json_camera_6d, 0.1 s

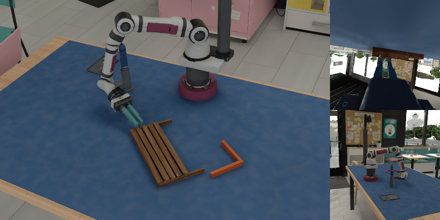R -107 47 1713, 59 66 -46, 80 -38 47, 12. Camera 1130, -6 -79 -61
{"arm": {"position": [-0.107, 0.047, 1.713], "rotation": [-0.136, 0.643, 0.754, 0.797, -0.381, 0.469], "gripper": 0.012}}

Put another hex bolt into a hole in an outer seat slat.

{"arm": {"position": [-0.112, 0.031, 1.712], "rotation": [-0.164, 0.644, 0.747, 0.778, -0.381, 0.500], "gripper": 0.012}}
